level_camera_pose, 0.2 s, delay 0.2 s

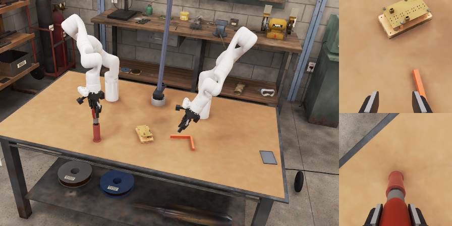R -342 937 1485, 1 100 -1, -59 1 80, 34. L 142 1003 1496, -44 90 6, 15 0 99, 45. Camera 1125, 4 52 85, 100 -8 0
R414734621501600499441501580034 L535751624456590506515500599045

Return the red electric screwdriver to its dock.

R414735621501600499441501580000
